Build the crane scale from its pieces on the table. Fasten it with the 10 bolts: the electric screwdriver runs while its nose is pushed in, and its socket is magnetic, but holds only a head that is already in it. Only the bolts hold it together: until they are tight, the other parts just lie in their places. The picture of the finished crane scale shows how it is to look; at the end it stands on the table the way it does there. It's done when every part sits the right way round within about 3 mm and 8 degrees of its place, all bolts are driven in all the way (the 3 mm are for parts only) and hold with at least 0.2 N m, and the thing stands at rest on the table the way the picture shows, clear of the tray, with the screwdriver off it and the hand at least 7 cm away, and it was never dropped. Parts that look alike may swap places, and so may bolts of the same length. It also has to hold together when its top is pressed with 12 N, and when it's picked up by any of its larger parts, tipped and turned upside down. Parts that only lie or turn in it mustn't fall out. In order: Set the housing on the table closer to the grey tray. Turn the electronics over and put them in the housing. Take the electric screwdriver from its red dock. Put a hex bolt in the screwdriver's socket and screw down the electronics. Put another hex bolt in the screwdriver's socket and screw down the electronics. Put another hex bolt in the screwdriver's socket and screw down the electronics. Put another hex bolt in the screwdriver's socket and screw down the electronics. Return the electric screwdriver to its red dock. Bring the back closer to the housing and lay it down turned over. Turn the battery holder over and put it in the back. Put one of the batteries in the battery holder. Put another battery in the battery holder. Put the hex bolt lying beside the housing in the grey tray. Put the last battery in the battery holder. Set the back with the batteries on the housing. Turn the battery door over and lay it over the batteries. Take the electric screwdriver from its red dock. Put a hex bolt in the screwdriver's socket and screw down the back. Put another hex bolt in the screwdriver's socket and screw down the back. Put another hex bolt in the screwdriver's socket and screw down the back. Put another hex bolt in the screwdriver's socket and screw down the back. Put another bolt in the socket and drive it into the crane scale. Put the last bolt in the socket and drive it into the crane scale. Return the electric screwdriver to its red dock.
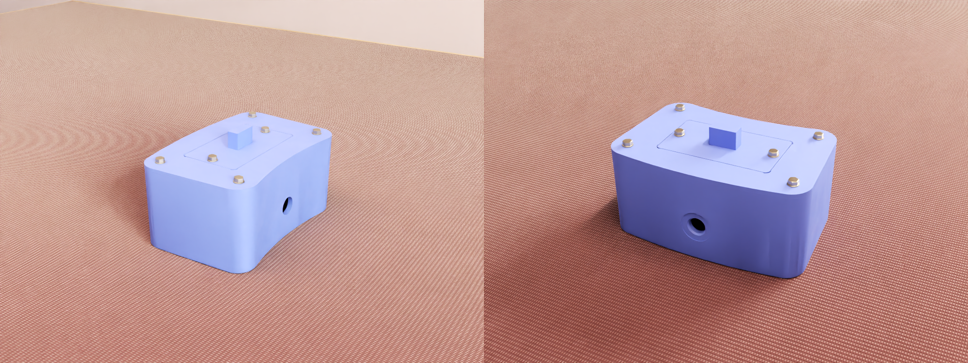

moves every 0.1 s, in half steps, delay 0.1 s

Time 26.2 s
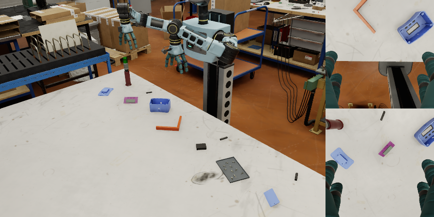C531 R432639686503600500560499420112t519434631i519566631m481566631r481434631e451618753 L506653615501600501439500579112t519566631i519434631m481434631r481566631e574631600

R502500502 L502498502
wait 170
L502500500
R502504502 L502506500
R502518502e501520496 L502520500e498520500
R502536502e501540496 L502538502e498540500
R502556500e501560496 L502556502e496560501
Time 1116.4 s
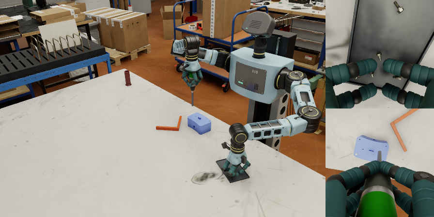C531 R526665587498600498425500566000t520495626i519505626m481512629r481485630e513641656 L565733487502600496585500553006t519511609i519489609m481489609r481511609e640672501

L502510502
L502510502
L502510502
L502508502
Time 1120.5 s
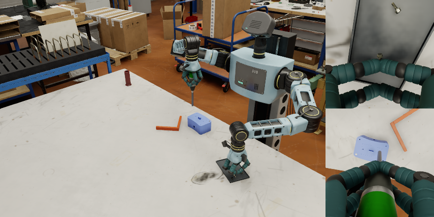C531 R526665587498600498425500566000t520495626i519505626m481512629r481485630e513641656 L565730487502600496585500553000t519505608i519495608m481494608r481505609e640672500

hold
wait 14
L501496504
L499488514505498505500
L497480526510496510500
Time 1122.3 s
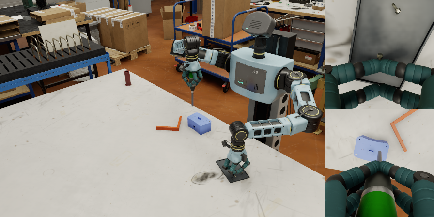C531 R526665587498600498425500566000t520495626i519505626m481512629r481485630e513641656 L565730487502600496585500553000t519505608i519495608m481494608r481505609e640672500

L494476540515494515500
L492478551521494518500
L493482558523492519500
L490484561525492519500
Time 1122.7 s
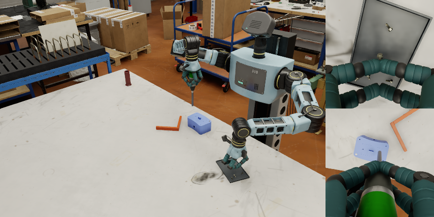C531 R526665587498600498425500566000t520495626i519505626m481512629r481485630e513641656 L564726494494600505583502556000t519505608i519495608m481494608r481505609e643672500

L490482561526492521500
L486480560526492521500
L489480559526492521500e525502499
L489482559526492521500
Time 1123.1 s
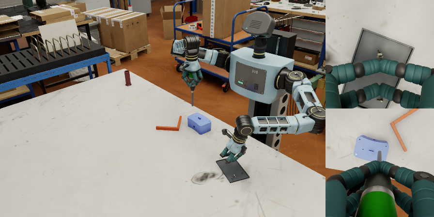C531 R526665587498600498425500566000t520495626i519505626m481512629r481485630e513641656 L562724503483597518580504560000t519505608i519495608m481494608r481505609e648673500

L491482559524492521500
L492484562524492521500
L492482562524492521500
L490480561526492521500
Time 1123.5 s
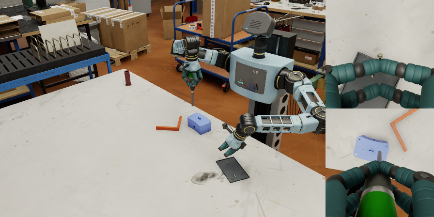C531 R526665587498600498425500566000t520495626i519505626m481512629r481485630e513641656 L560721513471591529577504564000t519505608i519495608m481494608r481505609e652673500

L490480561526492521500
L490480563526492521500
L491482566526492521500
L491482566526492521500
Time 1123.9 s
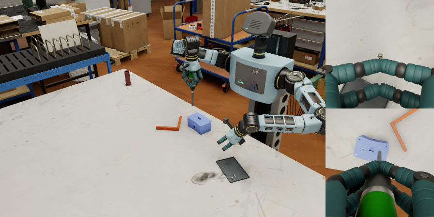C531 R526665587498600498425500566000t520495626i519505626m481512629r481485630e513641656 L558718522460583538574504567000t519505608i519496608m481494608r481505609e657675500

L490482563526492521500
R505498497498500500500 L490484561524490521500
R510500482497500495500e505488493 L488484563524490521500
R517502465493500493500e507482485 L488484563524492521500
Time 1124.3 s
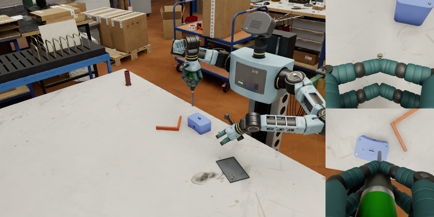C531 R526665586498600497425501566000t520495626i519505626m481512629r481485630e513641656 L555715533448571548569502572000t519505608i519496608m481494608r481505609e660677501

R522500449490500490500 L486484560526492523500
R526500440488500488500 L483486558526492523500
R529500436488500488500 L475490554526494523500
R529500436488500488500 L467492553524498525500
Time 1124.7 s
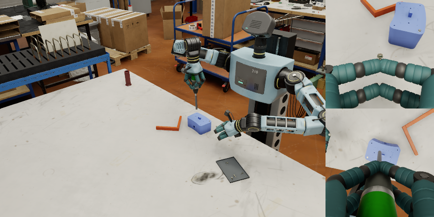C531 R530666578504600493425508566000t520495626i519505626m481512629r481485630e514639652 L553713543438557554566500575000t519505608i519496608m481494608r481505609e663680502

R528502438486500487500 L460494551522500525500
R528502440486500487500 L456496549522500525500
R528500442488500488500 L454498546520500524500
R524498450490500490500 L460502539516498521500
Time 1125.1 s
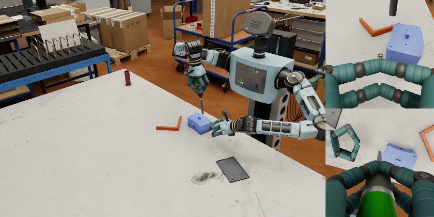C531 R534666568511598486426517565000t520495626i519505626m481512629r481485630e515640645 L546711551431541560566499575000t519505608i519496608m481494608r481505609e660686503

R517498467 L473502525511498514500
R509498483494500497500
hold
hold
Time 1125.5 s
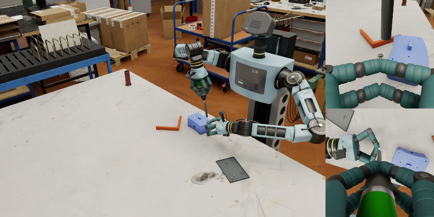C531 R536666562515597483427522564000t520495626i519505626m481512629r481485630e516640641 L541712555428532562565500576000t519505608i519496608m481494608r481505609e656692505

hold
hold
hold
hold
R502496502
hold
L502498502
hold
hold
hold
hold
hold
hold
hold
hold
hold
hold
hold
hold
hold
hold
Lt500496497
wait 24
L502496502
L505488505
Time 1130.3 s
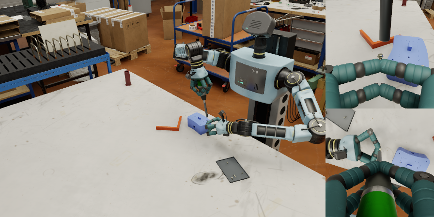C531 R536666562515597483427523564000t520495626i519505626m481512629r481485630e516640641 L541712555428531562565500576000t519505608i519496608m481494608r481505609e656692505

L507480507e500486492
Re502496500 L505478507
L503482505
L501488504
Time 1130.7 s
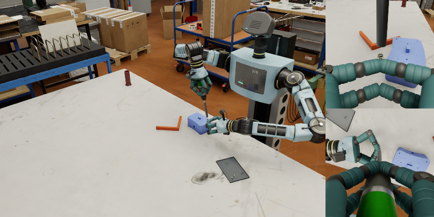C531 R537666562515597483427523564000t520495626i519505626m481512629r481485630e516641641 L542709555428531562565500576000t519505608i519496608m481494608r481505609e656690504

hold
hold
hold
hold
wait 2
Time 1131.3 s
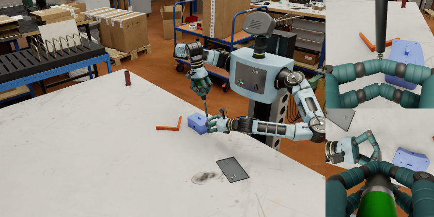C531 R536666562515597483427523564000t520495626i519505626m481512629r481485630e516640641 L542708556428531562565500576000t519505608i519496608m481494608r481505609e656689504

hold
hold
hold
hold
hold
hold
Li500507493
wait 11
R501500504
R501504506
R501506504
R501508504
R502508502
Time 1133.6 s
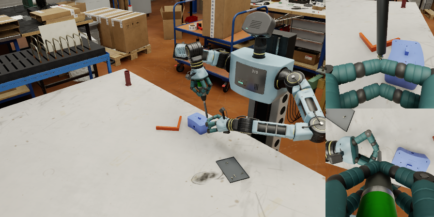C531 R537667562515597483427523564000t520495626i519505626m481512629r481485630e516640642 L542708556428531562565500576000t519505608i519496608m481494608r481505609e656689504

R502508502
hold
R504504503
hold
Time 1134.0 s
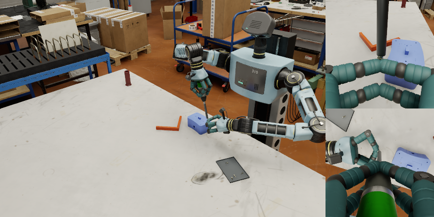C531 R537668562515597482427523564000t520495626i519505626m481512629r481485630e515641642 L542708556428531562565500576000t519505608i519496608m481494608r481505609e656689504

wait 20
Li500508493
hold
R502502500
R500500498
R500500498500494500500
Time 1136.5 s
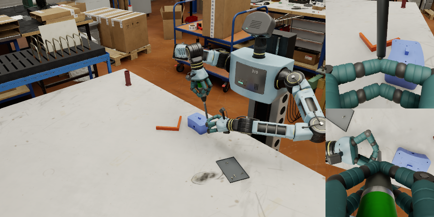C531 R537668562515597482427523564000t520495626i519505626m481512629r481485630e515641642 L542708556428531562565500576000t519505608i519496608m481494608r481505609e656689504

R503498496495472503500
R502498498492448509500
R504498501488432512500
R506498503488424512500
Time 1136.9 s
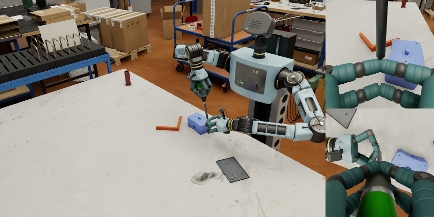C531 R536668562515597483419522555000t520495626i519505626m481512629r481485630e515641641 L542708556428531562565500576000t519505608i519496608m481494608r481505609e656689504

R506500503487420514500
R501500504487420514500
R499502504487420514500
R498500502488420512500
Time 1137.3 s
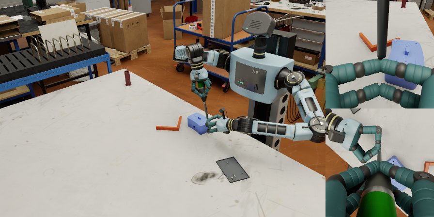C531 R536668562516597482403518514000t520495626i519505626m481512629r481485630e515643640 L542708556428531562565500576000t519505608i519496608m481494608r481505609e656689504

R498500500486420511500
R498500500488430510500e501504494
R500500500495474505500
R502500500505522497500
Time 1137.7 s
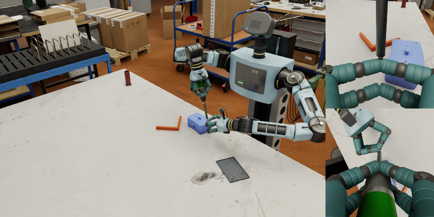C531 R535668562517597482405511470000t520495626i519505626m481512629r481485630e515645639 L542708556428531562565500576000t519505608i519496608m481494608r481505609e656689504

R502500502510558492500
R502502502512574488500
R501502504512580488500
R501500504512580488500
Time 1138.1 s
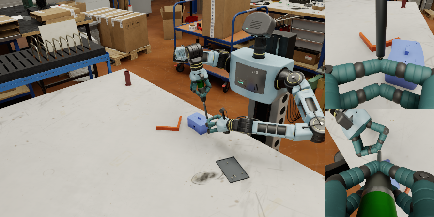C531 R536668562517597483402515489000t520495626i519505626m481512629r481485630e515644639 L542708556428531562565500576000t519505608i519496608m481494608r481505609e656690504

R501500504512580488500
R502500502512580488500
R502500502512580488500
R504500503512576488500
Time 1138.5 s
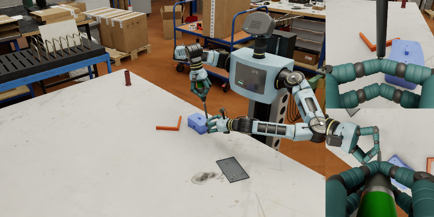C531 R536668562516597483408521534000t520495626i519505626m481512629r481485630e515643640 L542708556428531562565500576000t519505608i519496608m481494608r481505609e656690504

R504500503508554491500
hold
hold
hold
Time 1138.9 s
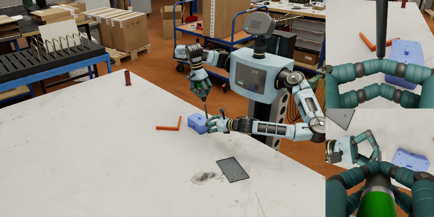C531 R536668562515597483426523563000t520495626i519505626m481512629r481485630e515642641 L542708556428531562565500576000t519505608i519496608m481494608r481505609e656690504

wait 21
R502500500
R500498498
R502496498502516498500 Lt500496497
R504496499507540493500
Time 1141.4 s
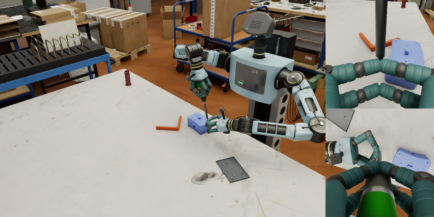C531 R536668562515597483427523564000t520495626i519505626m481512629r481485630e515642641 L542708556428531562565500576000t519505608i519496608m481494608r481505609e656690504

R506496501510562490500e504484503
R507496505512574488500
R504496509512578488500
R504498511512580488500
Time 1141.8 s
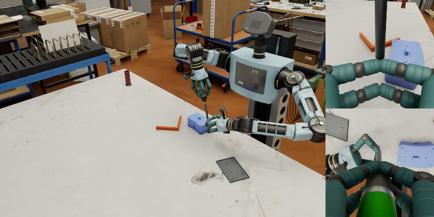C531 R537668561515597483448522582000t520495626i519505626m481512629r481485630e516640641 L542708556428531562565500576000t519505608i519496608m481494608r481505609e656689504

R500498508512580488500
R499498506513580486500
R499498504513580486500
R500498502513580486500
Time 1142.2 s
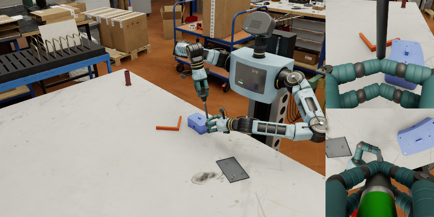C531 R537668562514598484490518598000t520495626i519505626m481512629r481485630e516638643 L542708556428531562565500576000t519505608i519496608m481494608r481505609e656689504

R502498500510548492500
R502496500502500500500
R502496500494456509500
R502498500488432512500
